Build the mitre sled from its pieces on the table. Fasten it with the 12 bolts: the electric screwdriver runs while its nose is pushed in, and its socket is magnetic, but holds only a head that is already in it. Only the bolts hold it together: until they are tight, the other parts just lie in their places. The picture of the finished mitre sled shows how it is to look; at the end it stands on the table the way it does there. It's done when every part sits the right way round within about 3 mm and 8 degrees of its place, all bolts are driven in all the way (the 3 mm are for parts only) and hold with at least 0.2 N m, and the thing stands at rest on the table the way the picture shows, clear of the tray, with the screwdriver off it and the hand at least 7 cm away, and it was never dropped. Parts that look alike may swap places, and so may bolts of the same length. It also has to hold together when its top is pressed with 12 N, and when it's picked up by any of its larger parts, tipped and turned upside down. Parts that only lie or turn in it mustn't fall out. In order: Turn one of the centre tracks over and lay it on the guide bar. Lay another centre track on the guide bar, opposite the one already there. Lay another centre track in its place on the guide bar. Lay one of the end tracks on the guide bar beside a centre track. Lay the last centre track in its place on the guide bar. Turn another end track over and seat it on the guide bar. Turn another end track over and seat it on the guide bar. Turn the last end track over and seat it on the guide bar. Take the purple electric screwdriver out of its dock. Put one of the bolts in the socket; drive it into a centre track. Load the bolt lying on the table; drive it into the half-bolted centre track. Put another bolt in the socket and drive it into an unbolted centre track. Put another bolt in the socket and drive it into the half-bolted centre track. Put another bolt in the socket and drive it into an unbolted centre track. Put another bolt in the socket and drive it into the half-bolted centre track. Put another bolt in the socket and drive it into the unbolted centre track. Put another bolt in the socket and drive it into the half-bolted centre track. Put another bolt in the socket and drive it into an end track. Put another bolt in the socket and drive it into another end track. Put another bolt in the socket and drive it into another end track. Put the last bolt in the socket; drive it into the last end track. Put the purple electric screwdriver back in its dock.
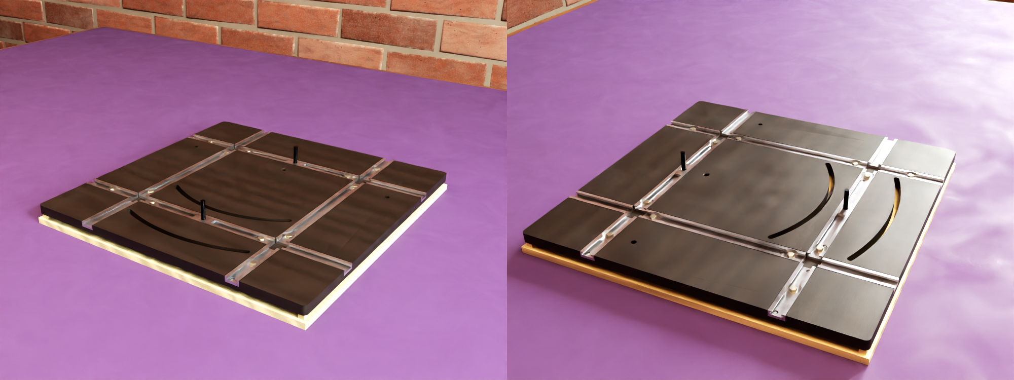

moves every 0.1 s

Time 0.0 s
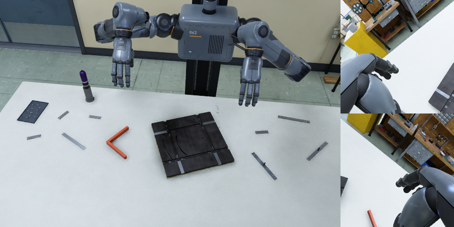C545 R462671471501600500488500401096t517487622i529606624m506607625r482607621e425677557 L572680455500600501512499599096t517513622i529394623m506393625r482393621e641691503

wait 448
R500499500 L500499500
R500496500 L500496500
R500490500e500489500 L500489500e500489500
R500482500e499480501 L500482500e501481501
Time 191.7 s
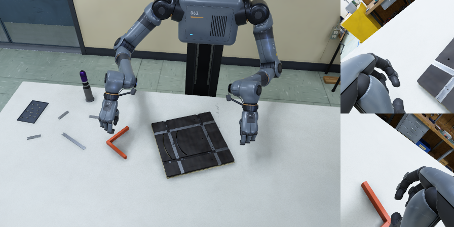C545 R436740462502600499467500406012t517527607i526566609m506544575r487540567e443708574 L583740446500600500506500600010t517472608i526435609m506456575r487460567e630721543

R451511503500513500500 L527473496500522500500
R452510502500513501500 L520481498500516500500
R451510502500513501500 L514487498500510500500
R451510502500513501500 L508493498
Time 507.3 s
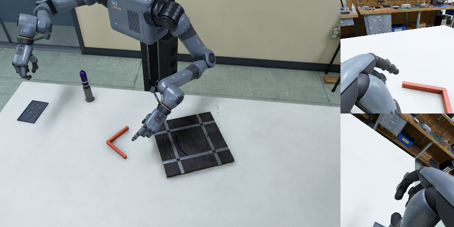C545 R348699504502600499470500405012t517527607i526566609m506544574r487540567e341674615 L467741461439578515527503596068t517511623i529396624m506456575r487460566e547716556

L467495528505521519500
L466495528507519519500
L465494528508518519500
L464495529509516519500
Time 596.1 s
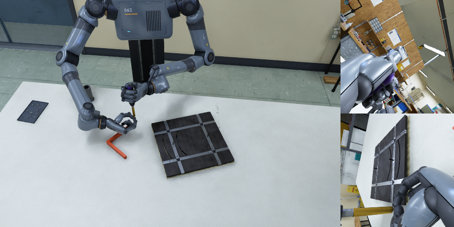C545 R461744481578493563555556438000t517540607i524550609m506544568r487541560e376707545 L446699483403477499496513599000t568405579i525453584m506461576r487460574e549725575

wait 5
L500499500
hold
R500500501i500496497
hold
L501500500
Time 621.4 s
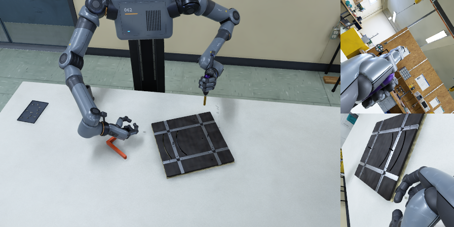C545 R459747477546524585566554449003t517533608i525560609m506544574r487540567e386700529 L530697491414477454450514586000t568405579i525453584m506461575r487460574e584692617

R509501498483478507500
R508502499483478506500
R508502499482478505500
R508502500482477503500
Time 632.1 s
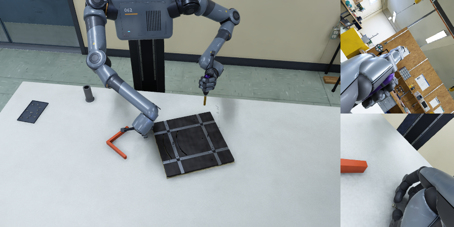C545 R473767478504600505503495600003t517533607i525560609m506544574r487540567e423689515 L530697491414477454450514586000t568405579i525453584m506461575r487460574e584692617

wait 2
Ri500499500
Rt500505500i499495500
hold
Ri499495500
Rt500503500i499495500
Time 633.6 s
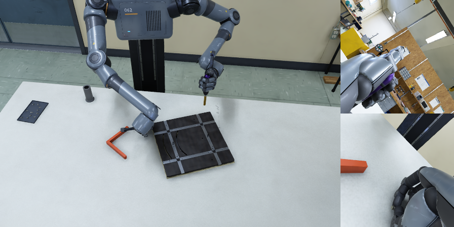C545 R472767478504600505503495600000t517540607i524551609m506544572r487540564e423689515 L530696491414477454450514586000t568405579i525453584m506461575r487460574e584692617

Rm500500497r500500497
hold
Rm500500498r500501498
hold
hold
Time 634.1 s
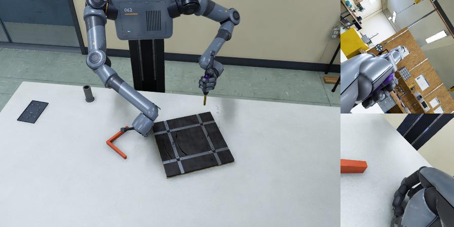C545 R472767478504600505503495600000t517539607i524550609m506544568r487541561e423689515 L530696491414477454450514586000t568405579i525453584m506461575r487460574e584692617

hold
hold
hold
hold
hold
hold
hold
hold
hold
hold
hold
hold
hold
hold
hold
hold
hold
hold
hold
hold
hold
Ri500496497
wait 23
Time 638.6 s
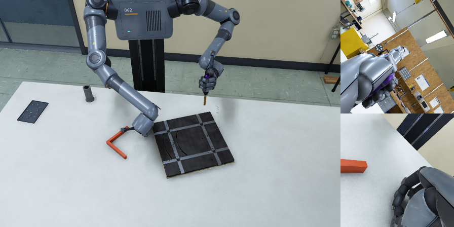C545 R472767478504600505503495600000t517540607i524550609m506544568r487541561e423689515 L530696491414477454450514586000t568405579i525453584m506461575r487460574e584692617

R500499500
R500497500
R500495500
R499494500
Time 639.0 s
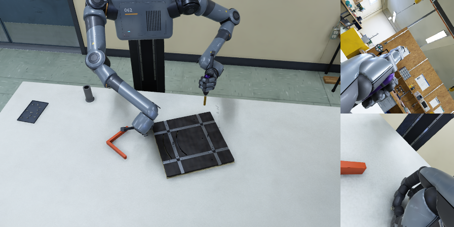C545 R473766478504600505503495600000t517540607i524550609m506544568r487541561e422689515 L530697491414477454450514586000t568405579i525453584m506461575r487460574e584692617

R499494501
R500496501
R500498500
hold
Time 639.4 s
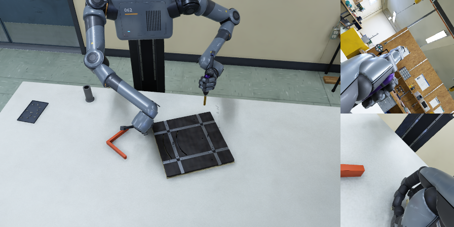C545 R472764478504600505503495600000t517540607i524550609m506544568r487541561e421688515 L530697491414477454450514586000t568405579i525453584m506461575r487460574e584692617

hold
hold
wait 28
R499498501
R499496501 L499499501
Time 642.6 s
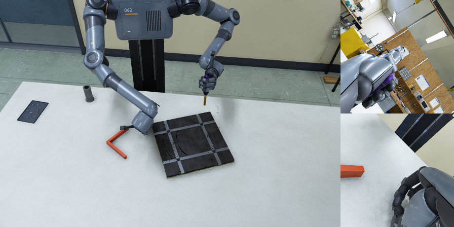C545 R472764478504600505503495600000t517540607i524550609m506544568r487541561e420688514 L530697491414477454450514586000t568405579i525453584m506461575r487460574e584692617

R500494500 L499498501
R500491500500501501500 L500497500
R498487500498504503500 L501496500
R496485501497507504500 L500496500
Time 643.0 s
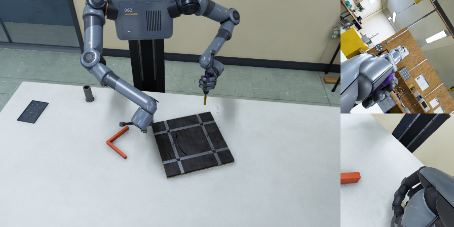C545 R472759478501600502507497600000t517540607i524550609m506544568r487541561e417687514 L530695491414477454450514586000t568405579i525453584m506461575r487460574e584692617

R494486502496511507500 L499496500
R492487502495515510500 L498495500
R491489501495519513500 L497496500
R491491500496521514500 L495496499500501499500
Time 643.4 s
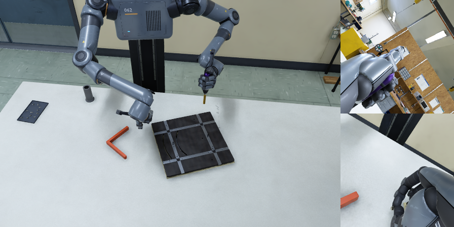C545 R467753479481598497534509593000t517540607i524550609m506544568r487541561e408686514 L529694491414477454451514586000t568405579i525453584m506461575r487460574e583693617

R492492500497523515500 L492496499500502499500
R493493500498524515500e495493497 L489496499500502500500
R495495499499524515500 L485497499500503500500
R498496498500525514500 L479498498500504499500
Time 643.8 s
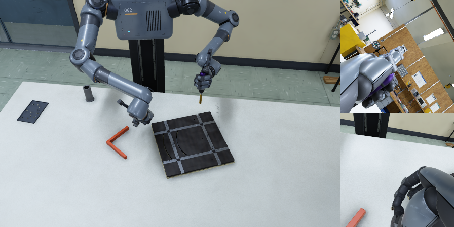C545 R464751478462592505560520578000t517540607i524550609m506544568r487541561e407684513 L523693491412477458454515588000t568405579i525453584m506461575r487460574e583694615

R499498498502525513500 L475499497501505499500
R498498498503525513500 L473498496501505500500
R498499498504526513500 L471498496500505500500
R498499497506526512500 L468498496500506499500
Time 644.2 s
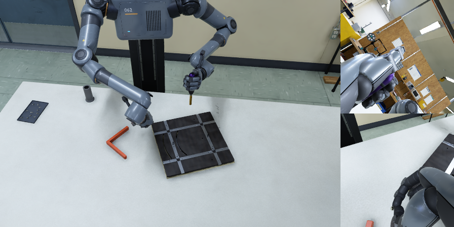C545 R463750478450581532582532547000t517540607i524550609m506544568r487541561e411684512 L509692489409477466462514592000t568405579i525453584m506461575r487460574e579703609

R498499497507525511500 L468498496500506499500
R497499497508525511500 L469498497500506499500
R496499497509526510500 L469499497500507499500
R496498497509526509500 L468499496500506499500m500499496
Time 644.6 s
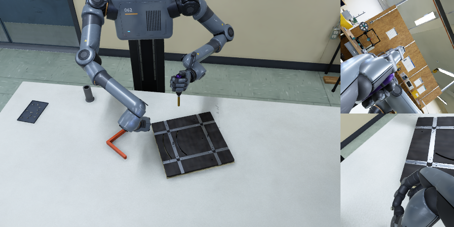C545 R462749478457567561589541518000t517540607i524550609m506544568r487541561e413684512 L495692488406477475471514595000t568405579i525453584m506461575r487460574e574710602

R496499497510525508500 L467498496501506499500
R495500498512525507500 L466497496501506499500
R494499498512526506500e496500500 L467498496500506499500
R494499498512525505500 L468498496500506499500e485513481
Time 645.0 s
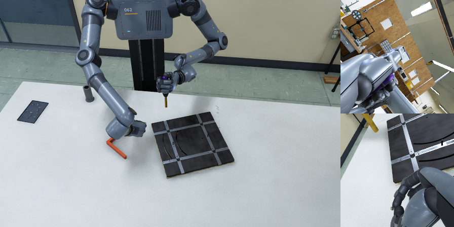C545 R461748477476552582588548495000t517540607i524550609m506544568r487541561e413684513 L481691486404477483479514597000t568405579i525453584m506461575r487460574e568715596

R494500498513526503500 L468499496500506499500
R494500499514526501500 L469499496500506499500
R493499499514525500500 L469499496500506500500
R493499500513525500500 L469499497500505500500
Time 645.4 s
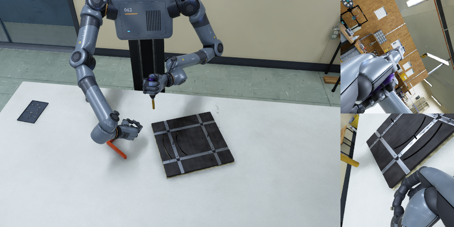C545 R460747477510533594580553472000t517540607i524550609m506544568r487541561e405688515 L467691485403477492488514598000t568405579i525453584m506461575r487460574e562720587

R492499501513526498500e463511514 L470501497500505499500
R492499501513526496500 L471502497500504499500
R493500501513526495500 L474502497500503499500
R494500503513526494500 L477503497501503499500
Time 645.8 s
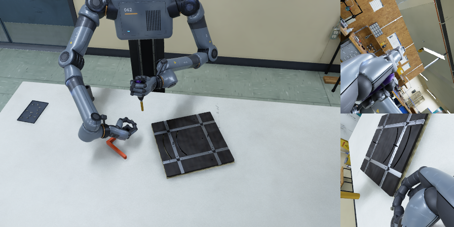C545 R458746477548513587569556454000t517540607i524550609m506544568r487541561e389693523 L455692484403477498494514599000t568405579i525453584m506461575r487460574e553723581

R495499503511525493500 L480504498
R496499504509523493500 L482505499500501499500
R499499506508519494500e473508526 L486505499
R503499508506514495500 L492505499
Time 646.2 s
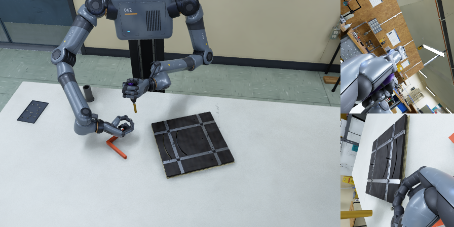C545 R458745478573497568557557441000t517540607i524550609m506544568r487541561e376698535 L447694483403477499496514599000t568405579i525453584m506461575r487460574e547726578

R506498508503509496500 L496504500500500500500
R508497506501505498500 L497503500
R507498505501502499500 L498503500
R505500504 L500502500
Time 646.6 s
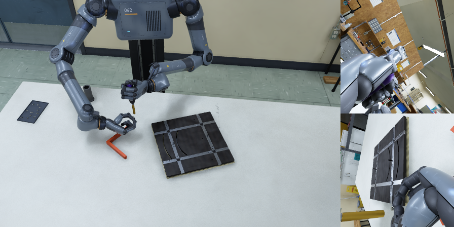C545 R461744481578493563555557439000t517540607i524550609m506544568r487541561e372700540 L446696483403477499496514599000t568405579i525453584m506461575r487460574e546726577

R503500502
hold
R500499501
hold
hold
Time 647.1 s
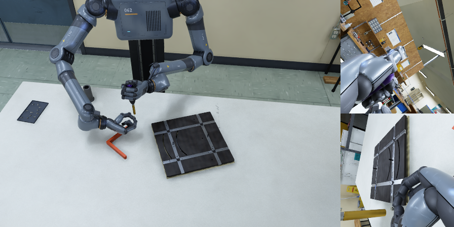C545 R461744481578493563555557439000t517540607i524550609m506544568r487541561e372700540 L446696483403477499496514599000t568405579i525453584m506461575r487460574e547726577

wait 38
Ri500497498
hold
hold
hold
hold
hold
hold
hold
hold
hold
hold
hold
hold
hold
hold
hold
hold
hold
hold
hold
hold
hold
hold
hold
hold
hold
hold
hold
hold
hold
hold
hold
hold
hold
hold
Rt501503498
hold
hold
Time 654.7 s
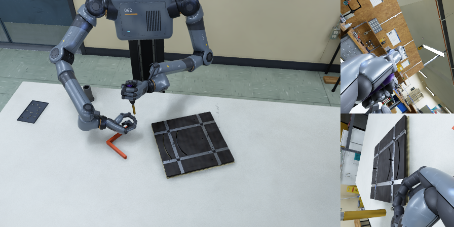C545 R461744481578493563555557439000t517540607i524550608m506544568r487541561e372700540 L446696483403477499496514599000t568405579i525453584m506461575r487460574e547726577

hold
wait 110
L500500500499500500500
L500501500
L500503500498500500500
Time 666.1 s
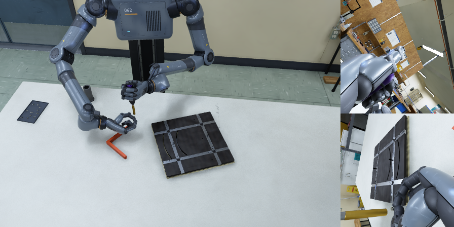C545 R461744481578493563555557439000t517540607i524550608m506544568r487541561e372700540 L446696483403476499496515599000t568405579i525453584m506461575r487460574e548725576

L499503499
L500503499498500500500
L500502499
L500501500499499500500
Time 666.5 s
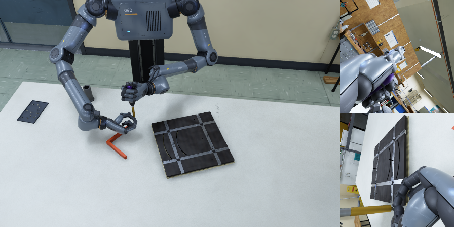C545 R461744481578493563555557439000t517540607i524550608m506544568r487541561e372700540 L446698482403476500496517598000t568405579i525453584m506461575r487460574e552723572

hold
L500499501500500500500
hold
hold
hold
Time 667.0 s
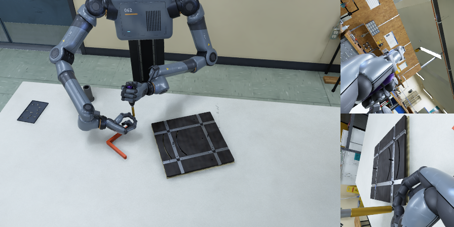C545 R461744481578493563555557439000t517540607i524550608m506544568r487541561e372700540 L446698483403475499495517598000t568405579i525453584m506461575r487460574e552723572

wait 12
L500500500
L501501500
L501501500
hold
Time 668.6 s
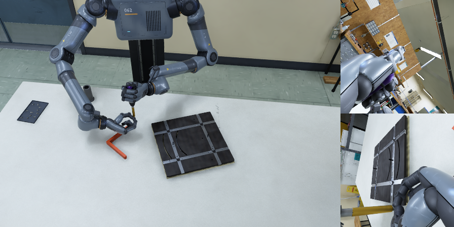C545 R461744481578493563555557439000t517540607i524550608m506544568r487541561e372700540 L446698483403475499495517598000t568405579i525453584m506461575r487460574e552723572

L500500500
hold
L500501501
hold
L499500501
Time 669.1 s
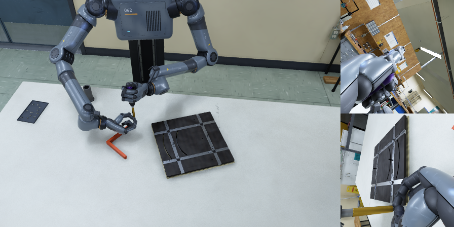C545 R461744481578493563555557439000t517541607i524550608m506544568r487541561e372700540 L446698483403475499495517598000t568405579i525453584m506461575r487460574e552723572

L499500500
L499500499
L500500498
L502499499
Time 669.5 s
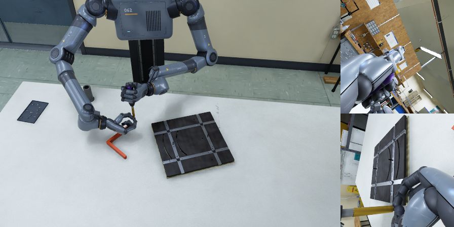C545 R461744481578493563555557439000t516541607i524550608m506544568r487541561e372700540 L446698482403476499495517598000t568405579i525453584m506461575r487460574e552723572

L503499500
L502499501
L500500502
L500500502
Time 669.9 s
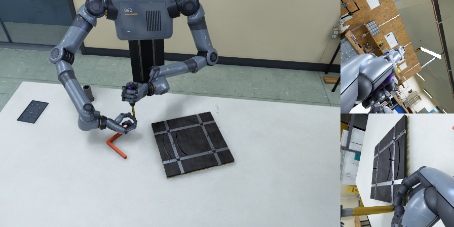C545 R461744481577493563555557439000t516541607i524550608m506544568r487541561e372700540 L447698482403475499495517598000t568405579i525453584m506461575r487460574e552723572

L499500501
hold
L499499500
hold
